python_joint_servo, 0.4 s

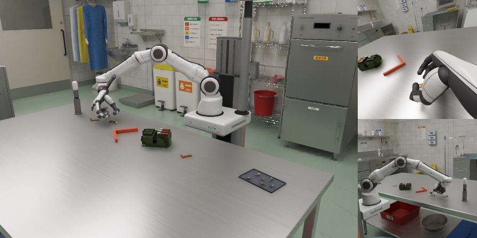R joints 58 53 69 -94 -105 147, 527 -359 42, -8 72 -69, 99 12 1, 18, tips 24 39 154, 24 94 156, 9 62 105, -14 57 94, -31 56 84. Torso joints 375. Base. Camera 1531 1021 598, -71 -62 -33, -65 76 -1
arm.servo_j([1.012, 0.919, 1.201, -1.647, -1.829, 2.563])
arm.gripper.move(0.018)
arm.move_thumb(0.024, 0.039, 0.154)
arm.move_index(0.024, 0.094, 0.156)
arm.move_middle(0.009, 0.062, 0.105)
arm.move_ring(-0.014, 0.057, 0.094)
arm.move_little(-0.031, 0.056, 0.084)
torso.move(0.375)
base.move(0.000, 0.000, 0.000)

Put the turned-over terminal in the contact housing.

arm.servo_j([0.969, 0.705, 1.415, -1.868, -1.502, 2.242])
arm.move_thumb(0.024, 0.039, 0.155)
arm.move_little(-0.030, 0.056, 0.084)
